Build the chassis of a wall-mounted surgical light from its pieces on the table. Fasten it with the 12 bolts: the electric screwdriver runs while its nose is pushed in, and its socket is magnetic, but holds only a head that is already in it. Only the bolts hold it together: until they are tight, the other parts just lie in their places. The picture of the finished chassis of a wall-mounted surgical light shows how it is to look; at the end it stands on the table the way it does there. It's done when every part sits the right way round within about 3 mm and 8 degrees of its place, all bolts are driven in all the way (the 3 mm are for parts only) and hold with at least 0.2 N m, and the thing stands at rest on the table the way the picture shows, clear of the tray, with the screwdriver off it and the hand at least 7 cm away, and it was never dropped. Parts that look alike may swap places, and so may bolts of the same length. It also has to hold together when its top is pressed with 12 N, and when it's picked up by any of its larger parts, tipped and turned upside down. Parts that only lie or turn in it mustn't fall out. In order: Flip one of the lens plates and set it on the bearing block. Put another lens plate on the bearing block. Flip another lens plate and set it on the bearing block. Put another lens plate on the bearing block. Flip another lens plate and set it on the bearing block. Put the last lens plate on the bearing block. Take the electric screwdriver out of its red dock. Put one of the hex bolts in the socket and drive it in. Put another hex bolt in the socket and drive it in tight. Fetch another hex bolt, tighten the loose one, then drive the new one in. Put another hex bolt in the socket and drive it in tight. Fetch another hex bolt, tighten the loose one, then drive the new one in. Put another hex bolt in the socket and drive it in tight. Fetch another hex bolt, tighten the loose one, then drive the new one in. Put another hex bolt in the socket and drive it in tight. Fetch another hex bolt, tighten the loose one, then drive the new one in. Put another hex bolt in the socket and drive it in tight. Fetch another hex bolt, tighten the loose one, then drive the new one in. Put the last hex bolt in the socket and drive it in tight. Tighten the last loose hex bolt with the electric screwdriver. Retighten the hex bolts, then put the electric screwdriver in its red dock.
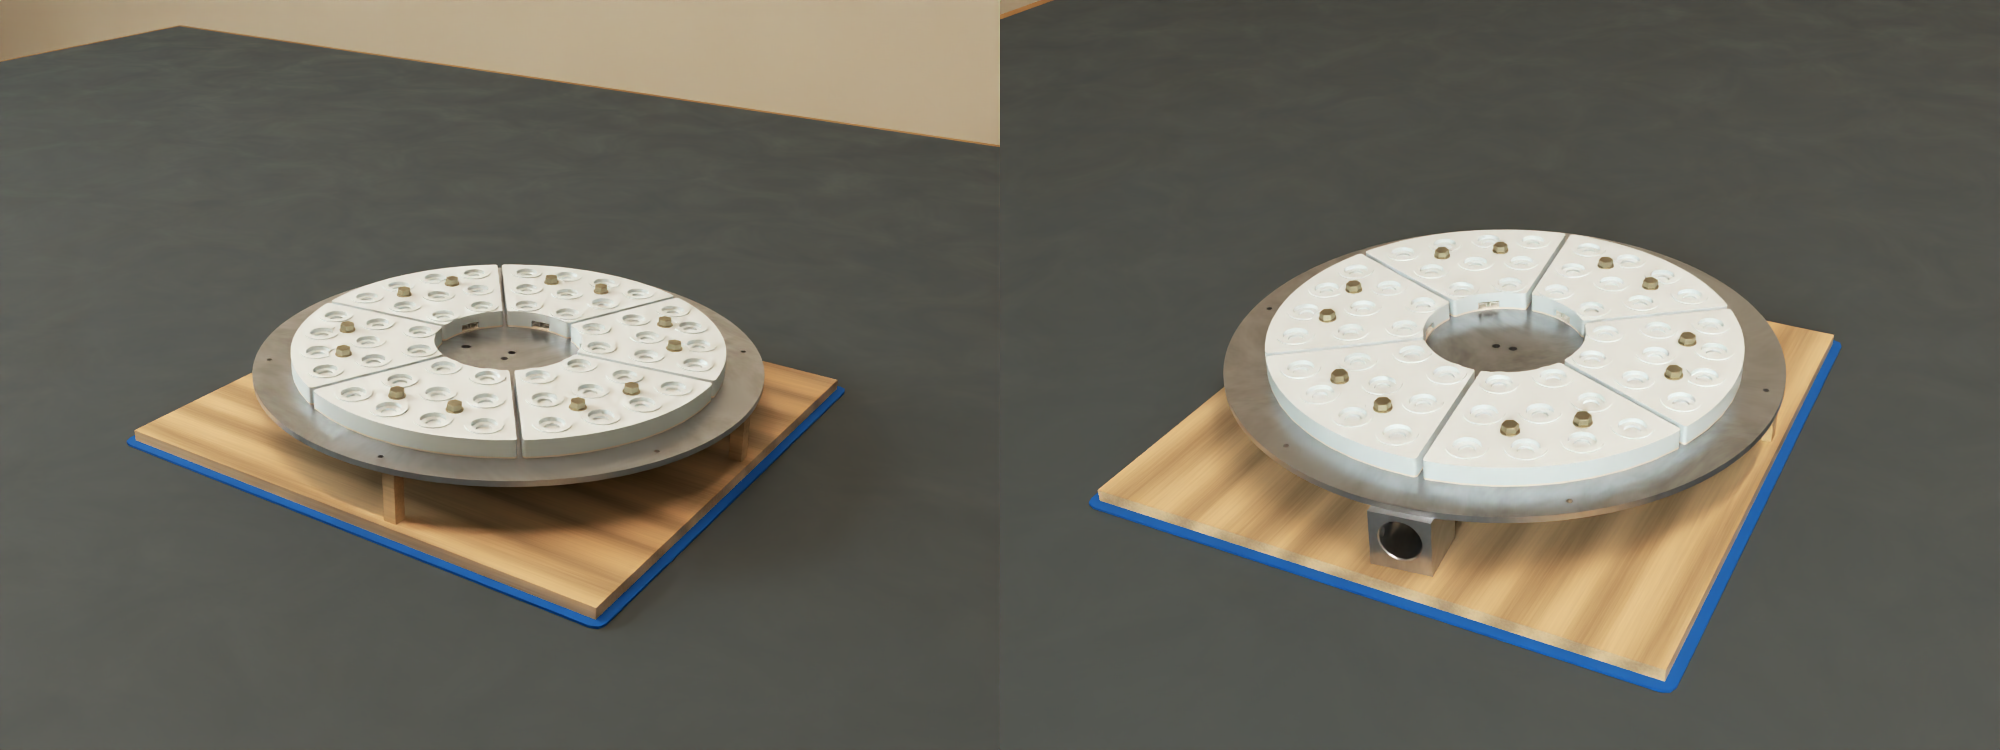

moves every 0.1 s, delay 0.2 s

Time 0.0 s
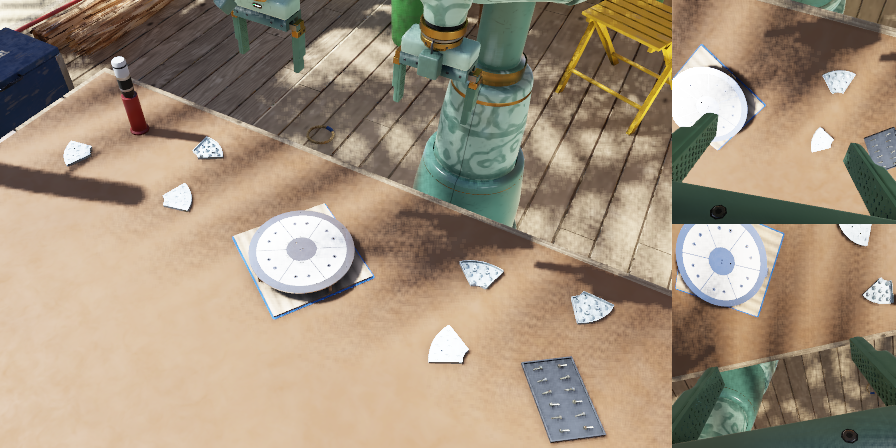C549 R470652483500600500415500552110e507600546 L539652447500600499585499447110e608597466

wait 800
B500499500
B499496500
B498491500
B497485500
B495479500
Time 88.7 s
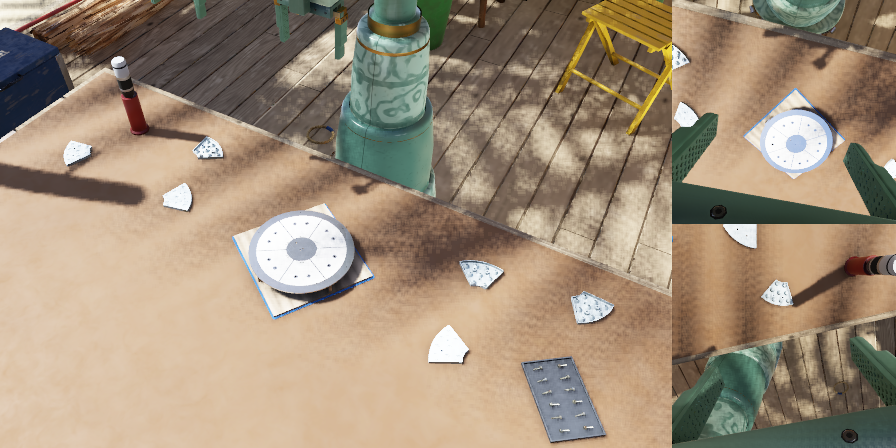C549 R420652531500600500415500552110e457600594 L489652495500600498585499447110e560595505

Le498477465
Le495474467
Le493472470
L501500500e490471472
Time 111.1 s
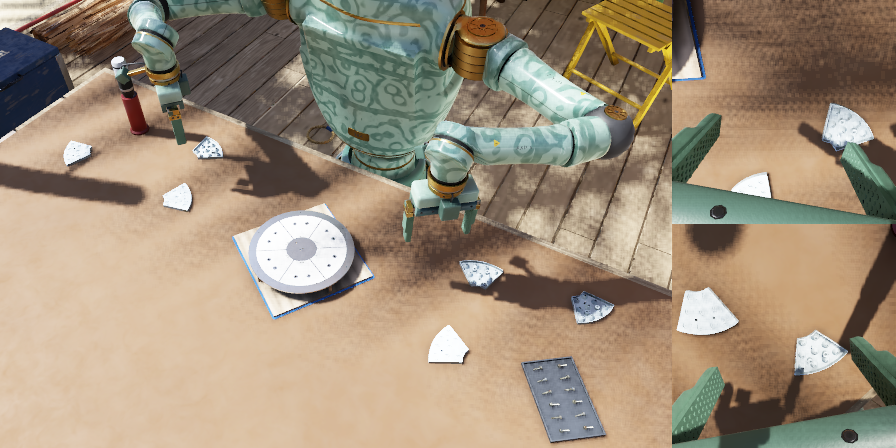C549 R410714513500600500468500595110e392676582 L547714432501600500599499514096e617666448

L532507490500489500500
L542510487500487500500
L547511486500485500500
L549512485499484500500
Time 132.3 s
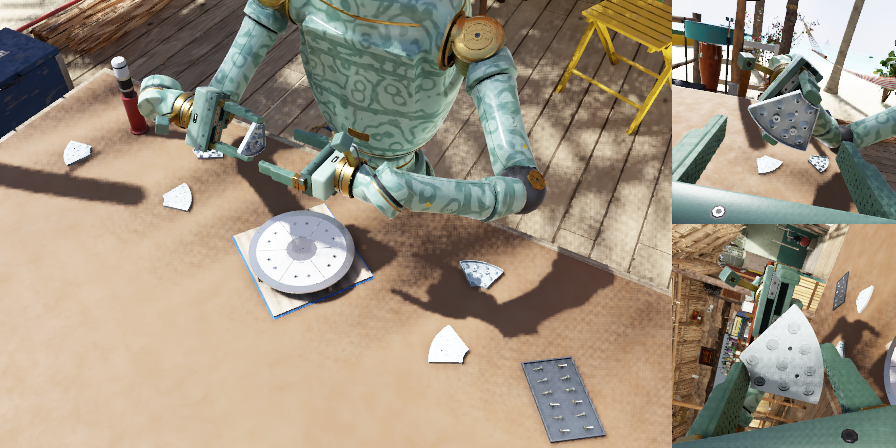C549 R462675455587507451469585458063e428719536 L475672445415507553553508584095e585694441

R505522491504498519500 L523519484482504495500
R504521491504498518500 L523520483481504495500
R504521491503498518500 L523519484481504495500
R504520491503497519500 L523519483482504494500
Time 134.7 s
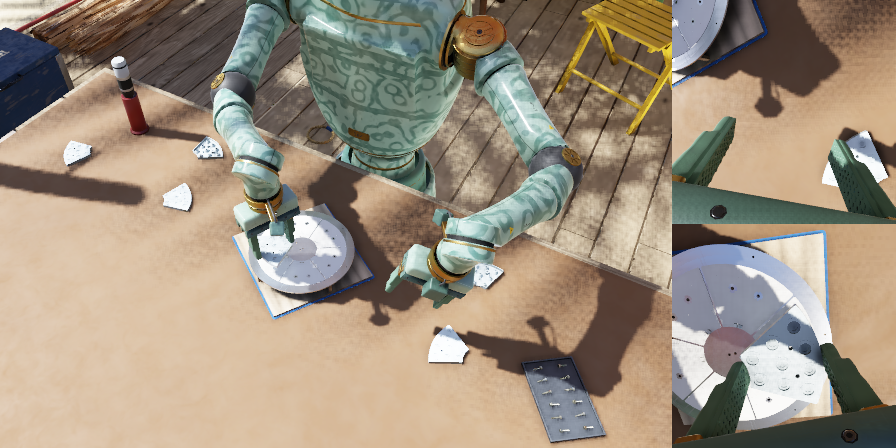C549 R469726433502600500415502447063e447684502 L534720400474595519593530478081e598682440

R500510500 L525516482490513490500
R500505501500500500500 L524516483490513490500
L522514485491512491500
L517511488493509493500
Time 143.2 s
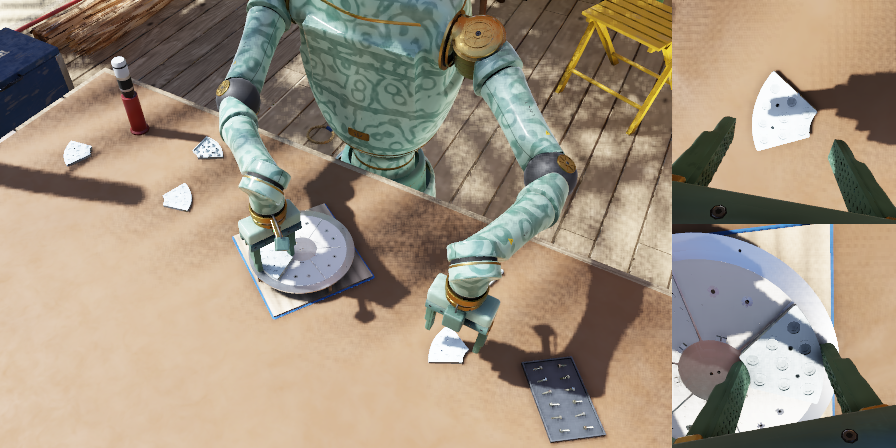C549 R469735433500600499416499446063e449688503 L551732387500600499584499446081e597687441

hold
hold
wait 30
R500501501
hold
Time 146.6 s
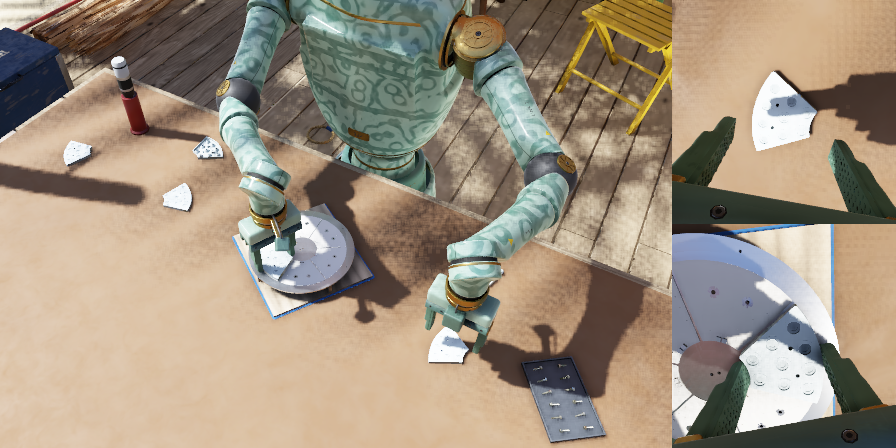C549 R469735433500600499416500446063e449688503 L551733387500600499584499446081e597687441

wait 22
R500499501501501501500
R500498501502502501500
hold
R500499501500500500500 L500499501
R500501501
R500502500
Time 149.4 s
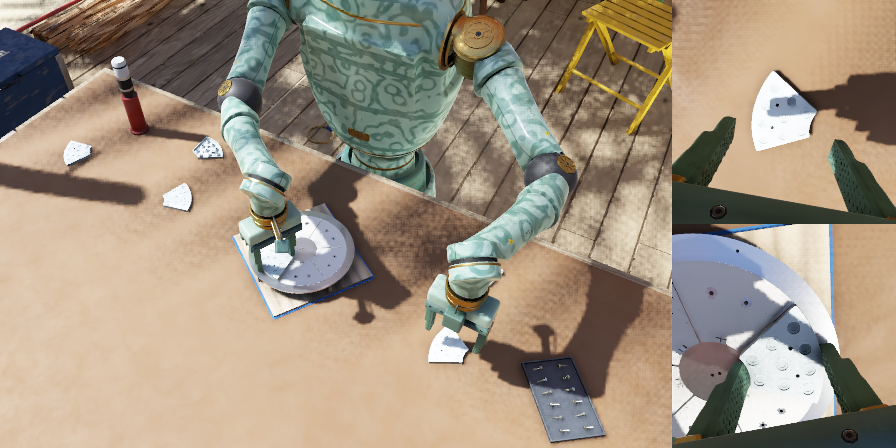C549 R469735433499600501415500447063e450687502 L551733387500600499584499446081e597687441

hold
hold
hold
hold
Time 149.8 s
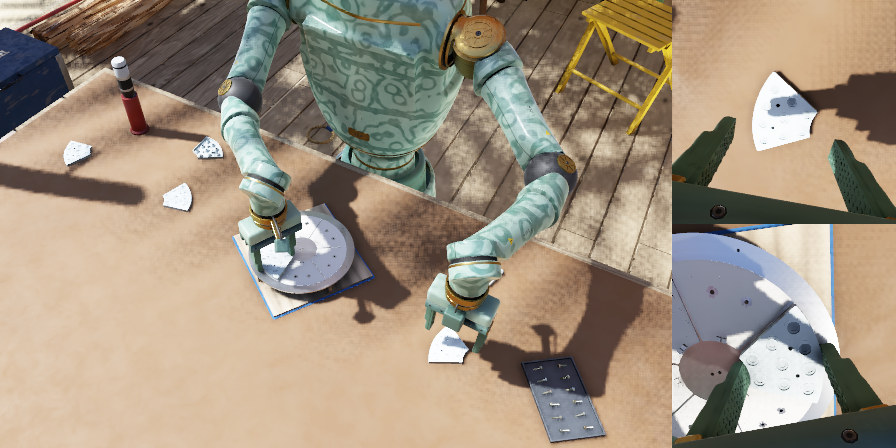C549 R469735433499600501415500447063e450687502 L551733387500600499584499446081e597687441

hold
hold
hold
hold
hold
hold
hold
hold
hold
R500501501
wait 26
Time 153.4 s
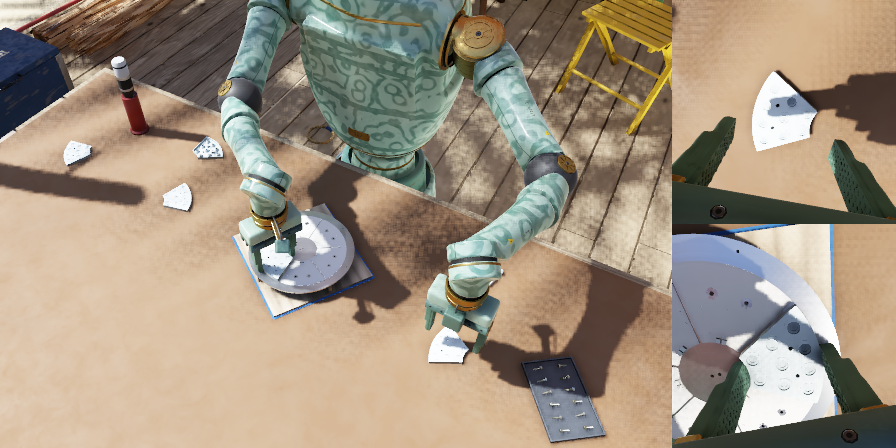C549 R469736433499600501415500447063e450688502 L551733387500600499584499446081e597687441

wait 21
R500499501
R500498501501499501500
hold
hold
R500500501
R500502500
hold
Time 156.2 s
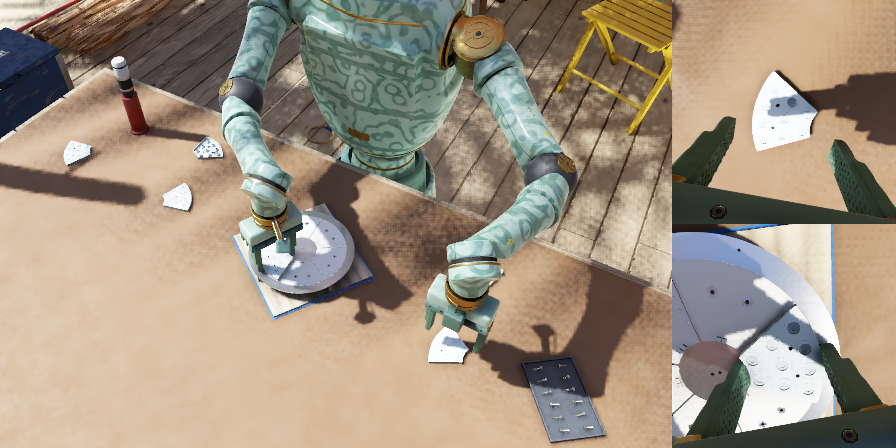C549 R469735433498600502416499447063e450687502 L551733387500600499584499446081e597687441

hold
hold
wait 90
R500500501500500500514
R500500501500500500511
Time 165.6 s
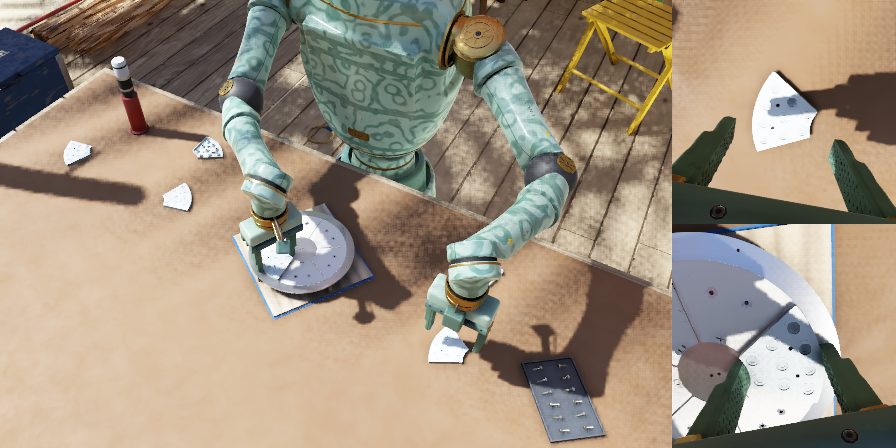C549 R469736433498600502415499447063e451687502 L551733387500600499584499446081e597687441

hold
hold
L500501501
L500505501
L500512501
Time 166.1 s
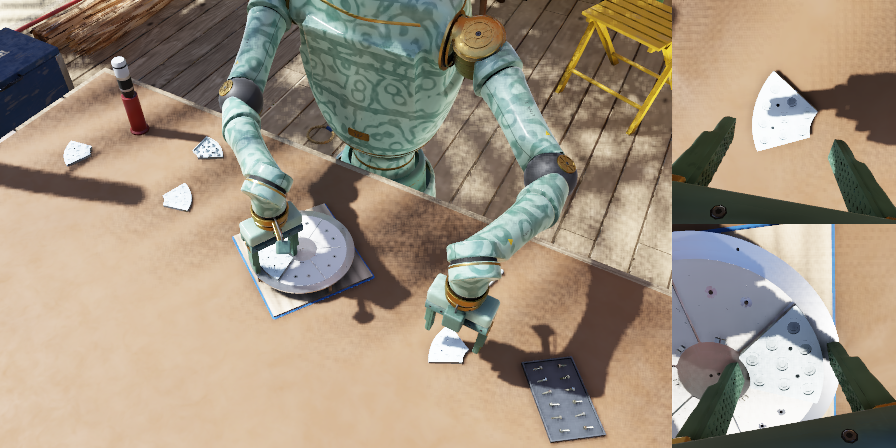C549 R469736433498600502415499447074e450687502 L551733387500600499584499446081e597687441

L500518501
R500500500 L501520501
L500518502
L500513502500500500500
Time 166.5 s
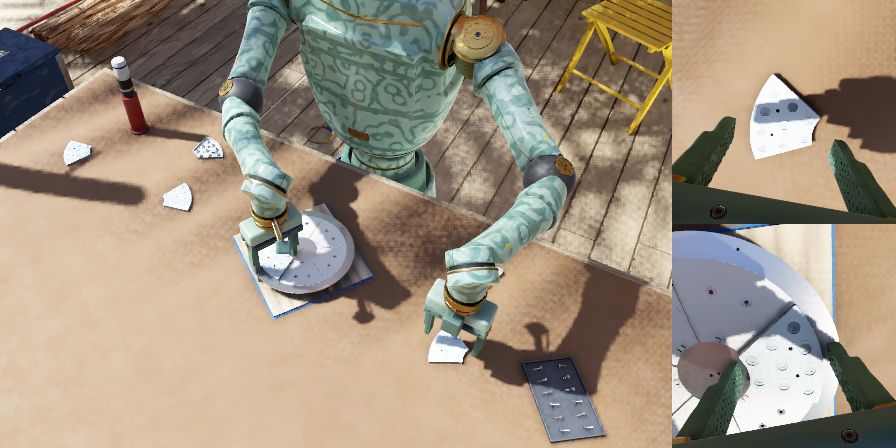C549 R469736433498600502415499447074e450687502 L551737387500600499584499446081e597689442

L500508501
L500504501
hold
hold
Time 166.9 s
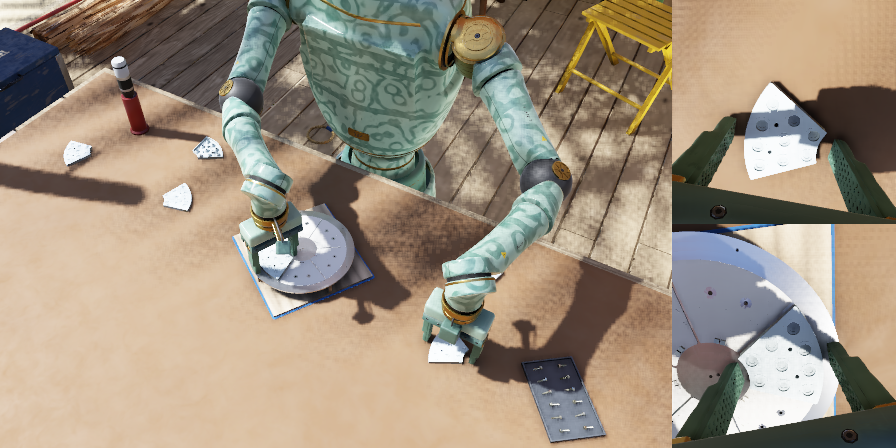C549 R469736433498600502415499447074e451687502 L551743387500600499584499446081e596691443

hold
L500499500500500500476
hold
hold
hold
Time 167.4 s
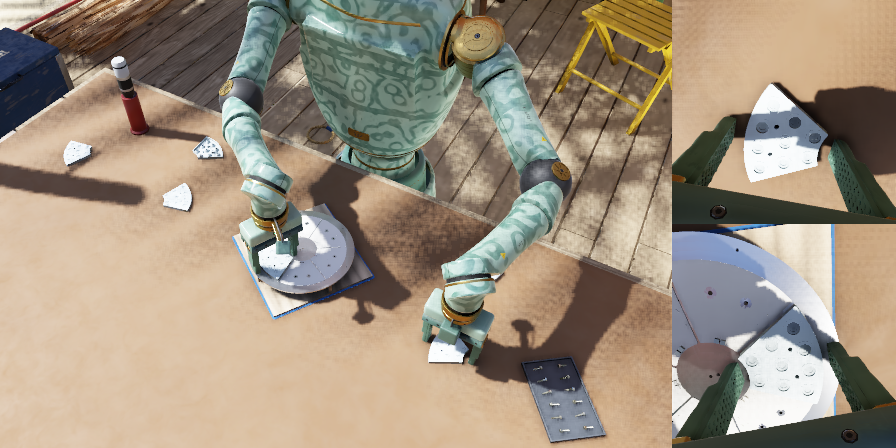C549 R469736433498600502415499447074e451687502 L551744387500600499584499446070e596692443

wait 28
R500497501 L500497501
R500494501 L500493501
R500489503 L501486501
R498484507500502500500 L500477501
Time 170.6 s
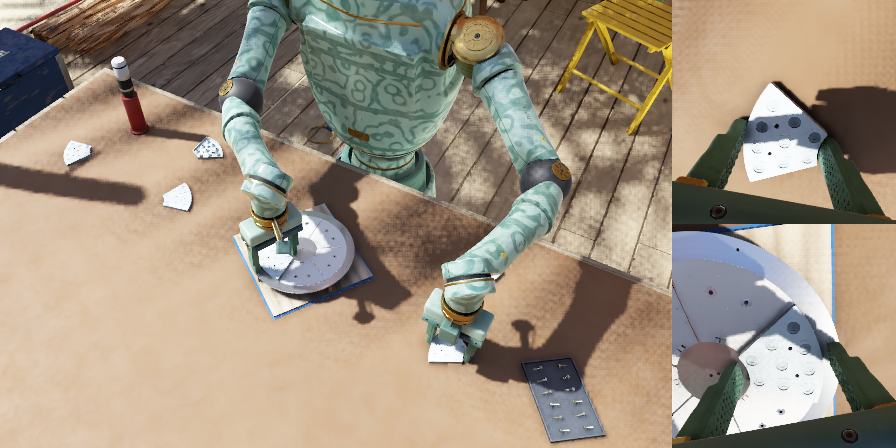C549 R469735433498600502415499447074e451687502 L551743387500600499584499446064e596691443

R494481514500505500500 L499471501500501500500
R489481523500508500500 L497471502500504500500
R484485533500511500500 L495476504500508500500
R481489540500514499500 L493483507500511500500
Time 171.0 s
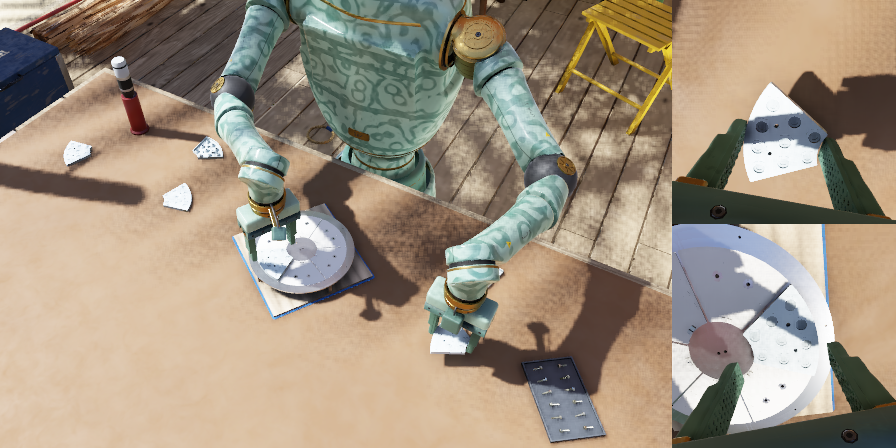C549 R467729437498600502413499451074e446687503 L551734388500600499583499445064e597688442

R479491545500515499500 L491490509501515500500
R479492548501516499500 L489496510501518500500
R479492548501516499500 L488499511500519500500
R478493547501516499500 L487500511500519500500
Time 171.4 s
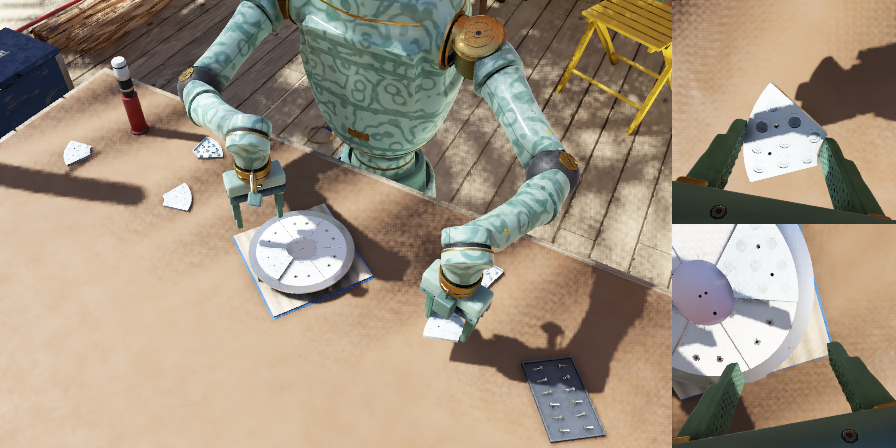C549 R460724454499600500405499469074e427688513 L548728390500600500572500431063e597685441

R478492546501516499500e464490534 L487499511500519500500
R479493546502516500500 L487498511500519500500
R479492547502516500500 L487498511500519500500
R478491547501516499500 L488499511500519500500e494507500
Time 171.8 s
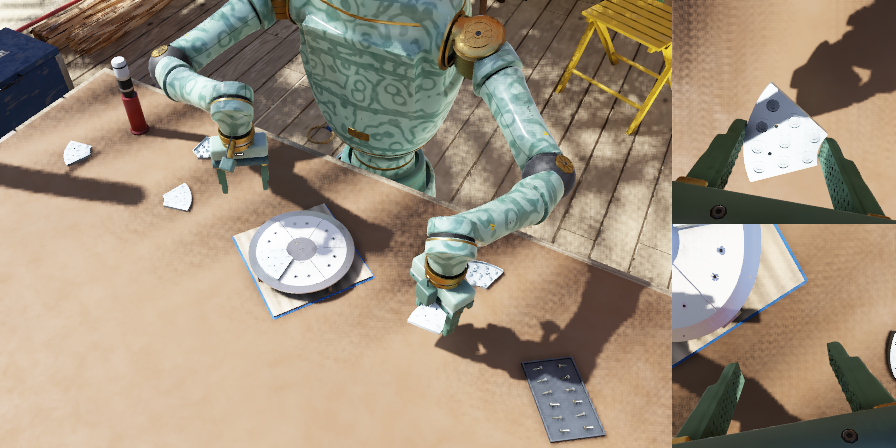C549 R451721473500600500400500491074e410684528 L543728395500600499550500413064e596686441

R479492544501515499500 L488499511500519500500
R482493538501513499500e482492538 L488499511500519500500
R487495529501510500500 L488499510500519500500
R491496520501507500500 L488499510500519500500
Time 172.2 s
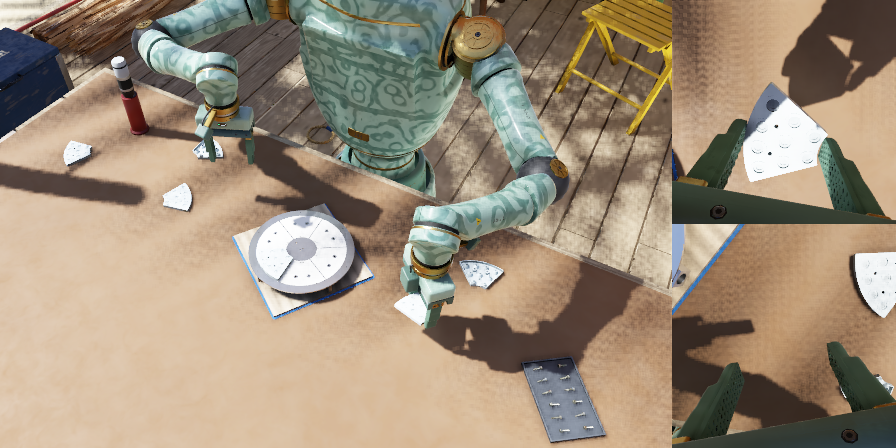C549 R443718491500600500401500513074e398679545 L538727399500600499524499403064e594689441

R495498512501504500500 L487499510500520500500
L487498510500519500500
R500500502 L488498511500519501500
R500500501500500500500 L488498511500519501500
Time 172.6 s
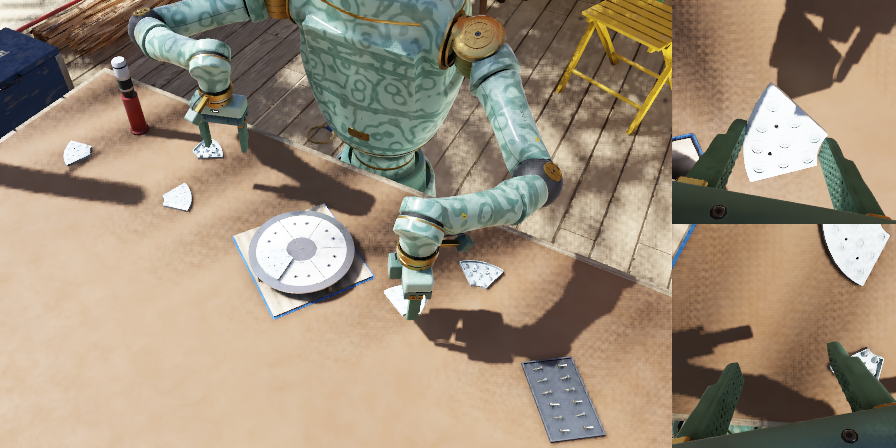C549 R439716499501600500402501522074e395677554 L533727403500600500495500400063e591690441

L488499511501519500500
R500499500 L487499511500519500500
L488499510500519500500e491507500
L488498510500519500500
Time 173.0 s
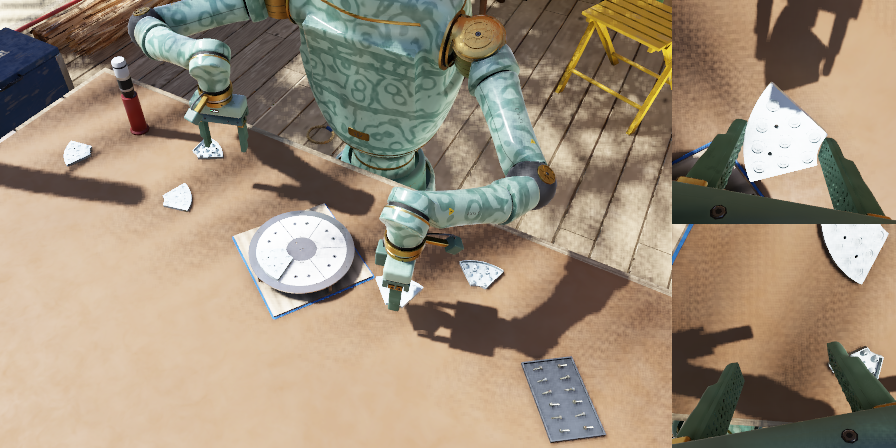C549 R439717499501600500402501522074e395677555 L528727407499600500468500405064e589691440

L487498511500519500500
L487499511500519500500e493499498
L488499511500520500500
L488499510500520500500
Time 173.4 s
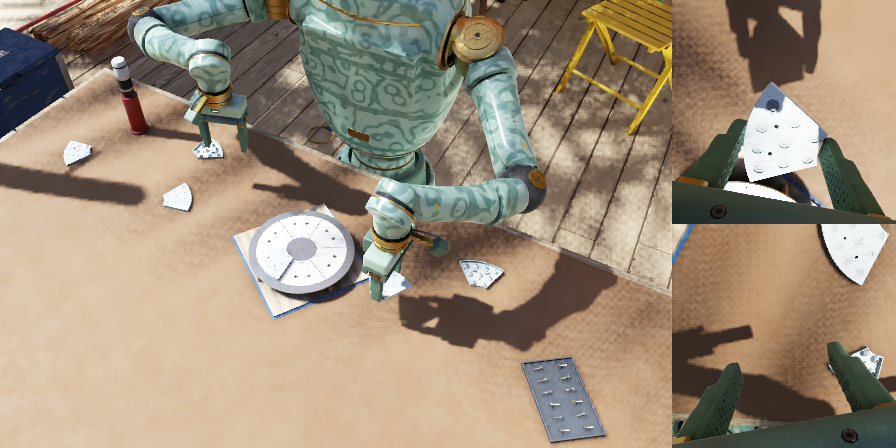C549 R439716499501600500402501522074e394677554 L523726411499600500443500418064e585693440

L488498511500519500500
L487499511500519500500e493497498
L488498510500519500500
L488498510500519501500
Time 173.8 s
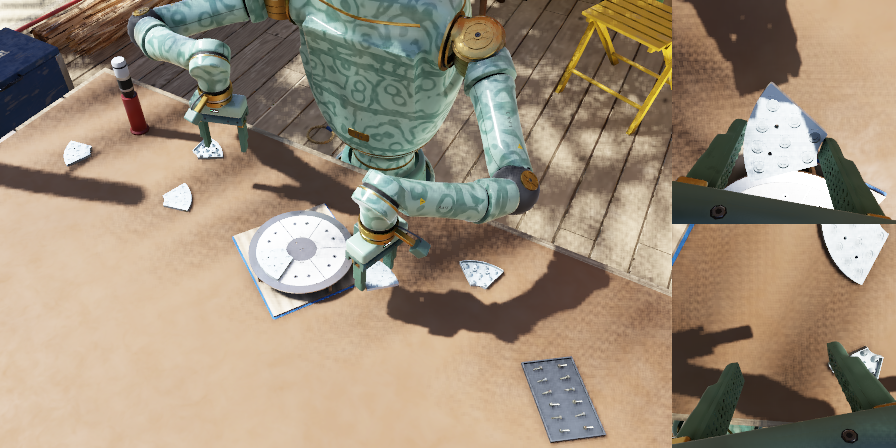C549 R439716499501600500402500522074e394677554 L517726416499600501422500437064e581693440

L488498511500519501500
L487499511500519500500e492497498
L487499511500519500500
L488499511500519500500
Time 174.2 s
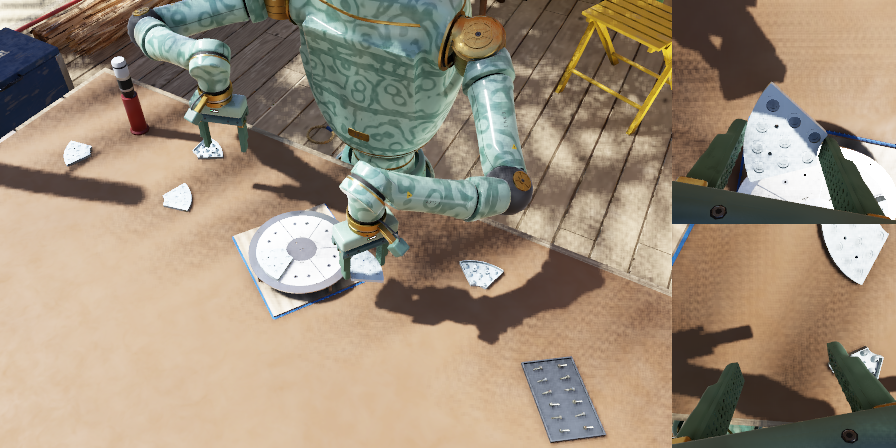C549 R439716499501600500402501522074e394677554 L513726419499600501409499458063e578693440

L488499511500519500500
L488498511500519500500e491496499
L487498511500519500500
L488498510500519501500
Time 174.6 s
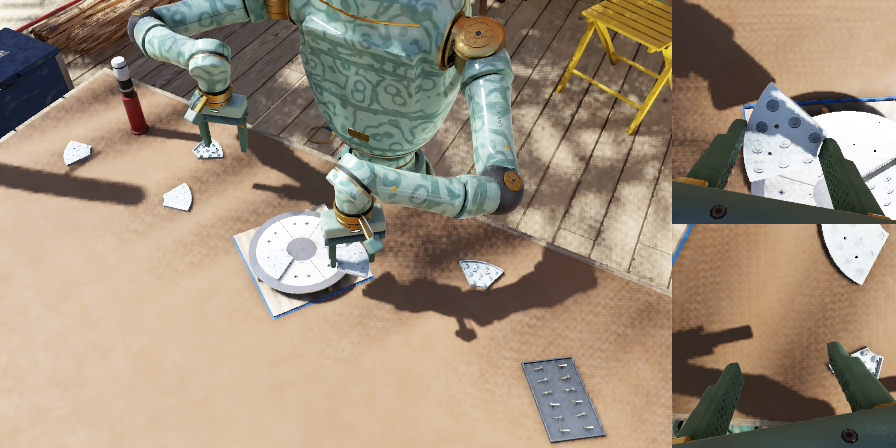C549 R439716499501600500402500522074e394677554 L506726424500600501401500489064e574692439

L488500511500519501500
L488499511500519500500
L488499511500519500500e490495498
L488499510500519500500
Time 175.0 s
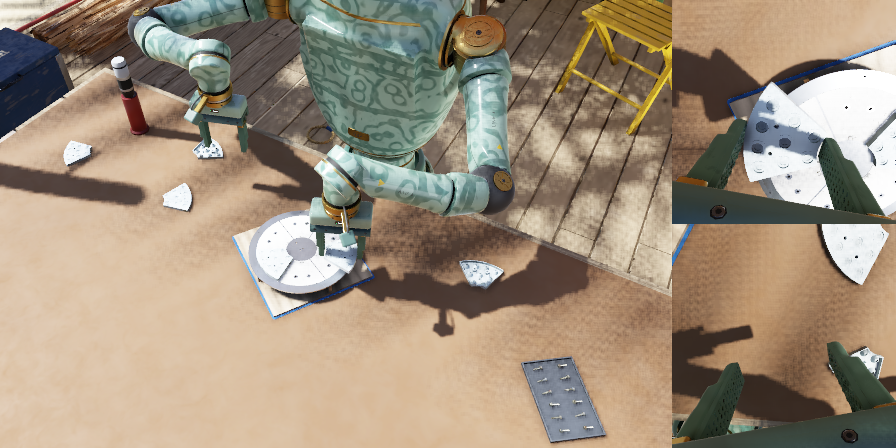C549 R439716499501600500402501522074e395677554 L501725428499600501401499517063e570692439

L490502509500516500500
L492507508500513500500
L495512505500509500500
L497514503
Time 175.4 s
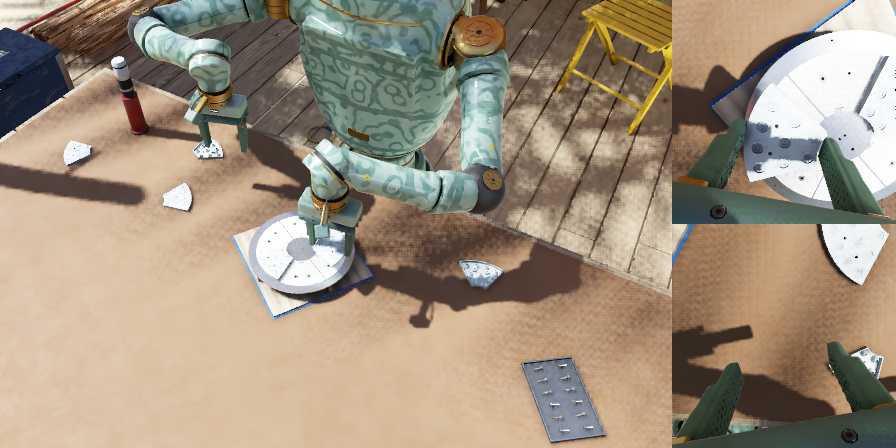C549 R439716499501600500402501522074e394677554 L496726432500600501409500541064e565692439

L499514501
L500510501
L500506500
L500502501499501500500
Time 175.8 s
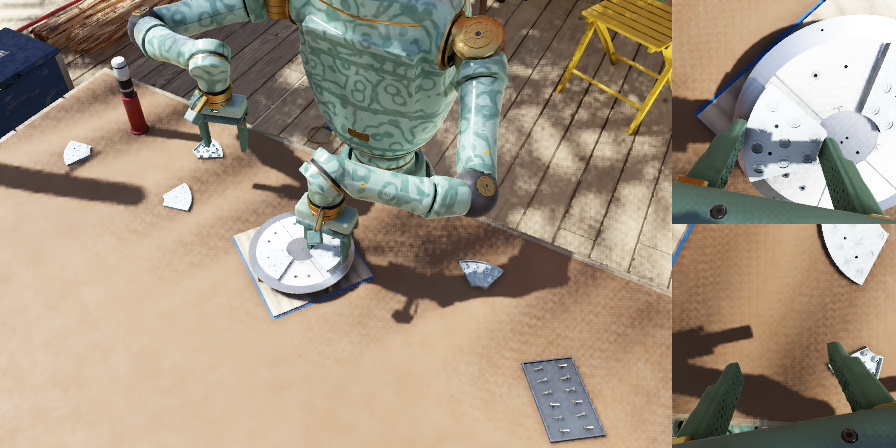C549 R439716499501600500402501522074e394677554 L495732433500600502411500546064e564697442

hold
hold
hold
hold
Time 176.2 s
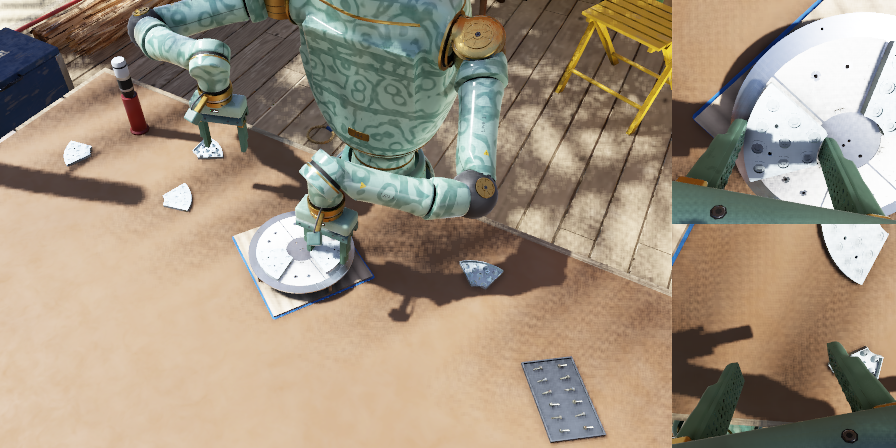C549 R439716499501600500402501522074e394677554 L495733433500600501412500547064e564698442

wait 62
L500501500
L500503500500500501500
L500504500
L500505500
L500505500
L500504501
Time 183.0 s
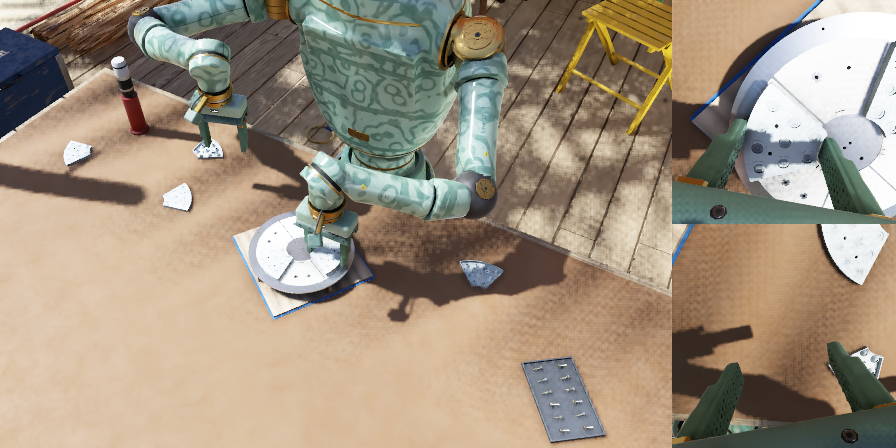C549 R439716499501600500402501522074e394677554 L495734433500600501412499547064e564699443

L500503501
L500502500
hold
hold
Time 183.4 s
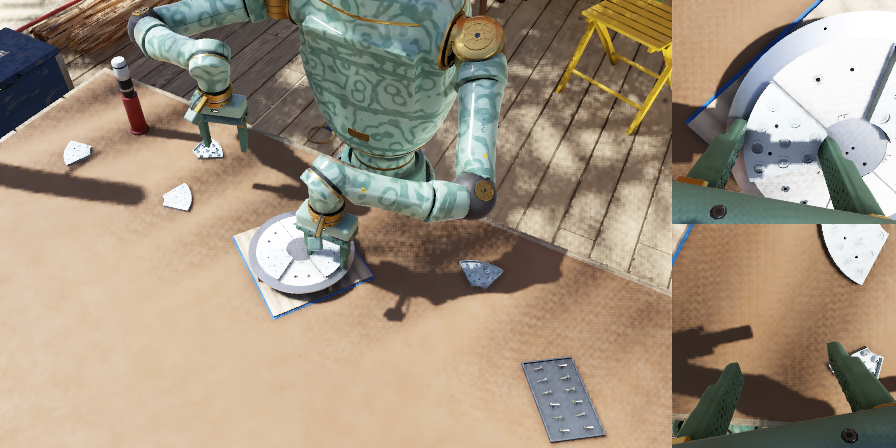C549 R439716499501600500402501522074e394677554 L495736433499600501412499547064e564701444

hold
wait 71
L500500501500500500514
L500500501500500500509
hold
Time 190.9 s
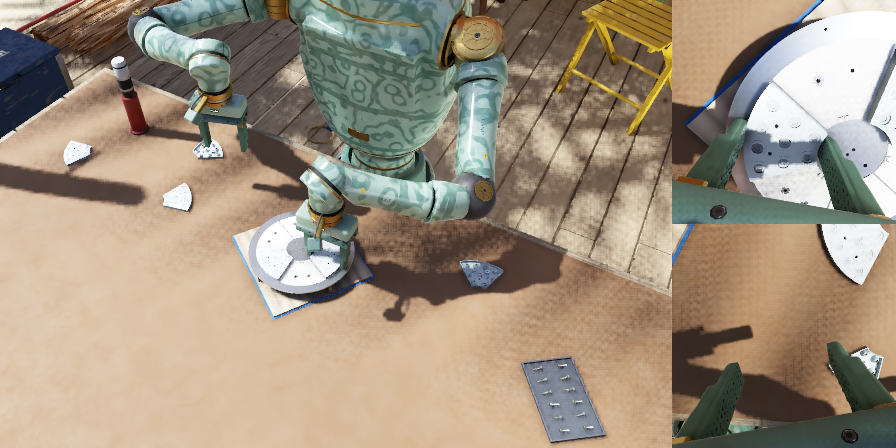C549 R439716499501600500402501522074e394677554 L495736433500600501412499547064e564701444

hold
L500497500
L501493500
L503489500500499500500
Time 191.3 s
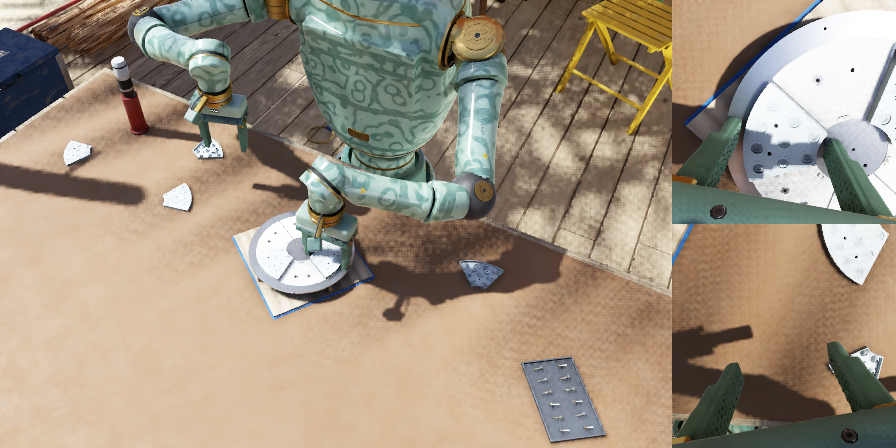C549 R439716499501600500402501522074e394677554 L495736433500600501412499547073e564701444

L509485500500498500500
L518485499500495500500
L530488499500492500500
L542494498501490500523
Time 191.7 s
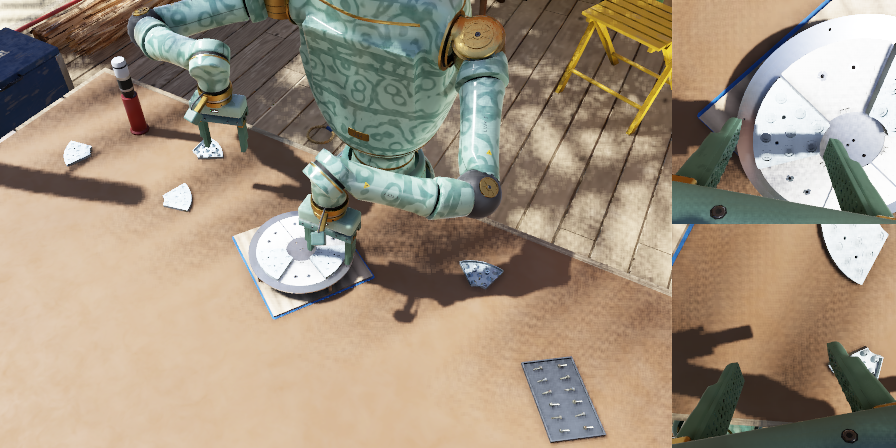C549 R439716499501600500402501522074e394677554 L497731433500600501411499545073e565698442

L550499497501488500500e549497503
L554502497501486500500
L556502497500486499500
L556502497500486499500
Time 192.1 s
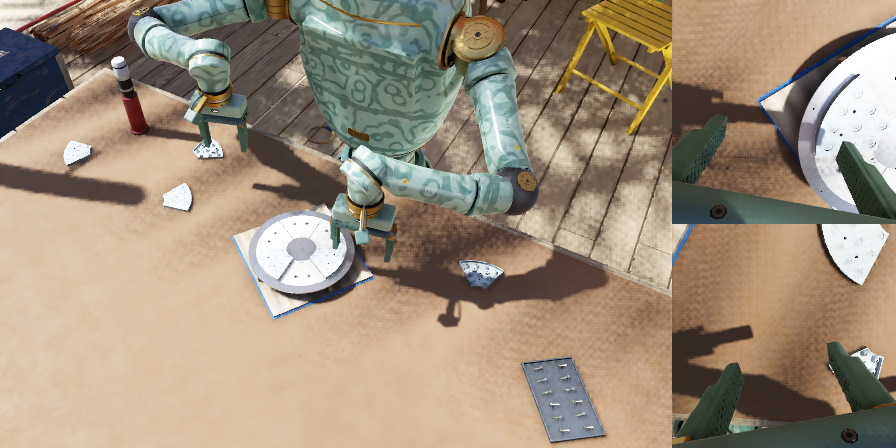C549 R439716499501600500402501522074e394677554 L515729432499600501405499531096e582694440

L555503497501486499500
L554503497501486500500e550491522
L555503497501486500500
L556503498500486499500
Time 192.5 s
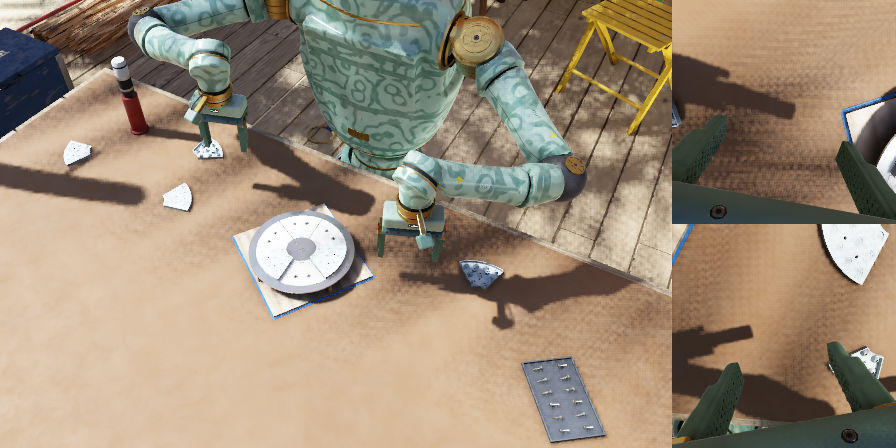C549 R439716499501600500402501522074e394677554 L538730430499600501401499511096e604691446

L555502497500486499500
L552502497501487499500
L548503497501488500500
L540502498500490500500
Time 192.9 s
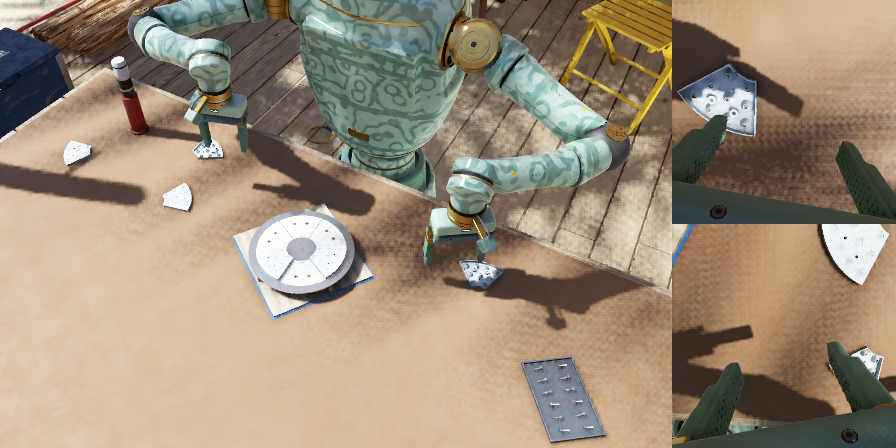C549 R439716499501600500402501522074e394677554 L561732428499600501400499491096e625683457

L528500499500493499500
L516500499500496499500
L506500500
hold
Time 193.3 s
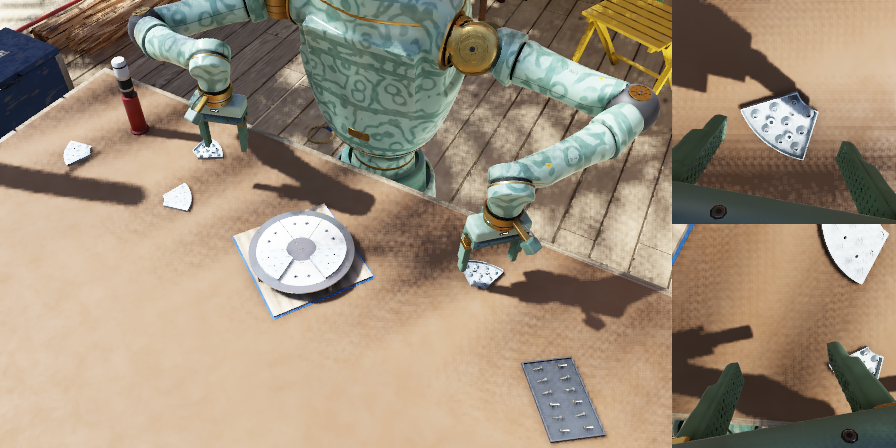C549 R439716499501600500402501522074e394677554 L575733427499600501402500478096e635667465

hold
hold
hold
hold
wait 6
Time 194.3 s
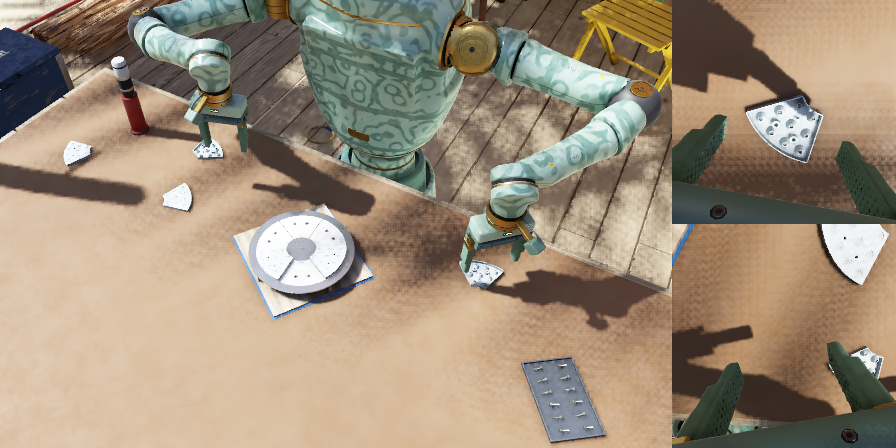C549 R439716499501600500402501522074e394677554 L576733427499600501403500477096e636666466

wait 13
L501500500
L501504500
L500509501
L500515501
L501519501499501500500
L500519501
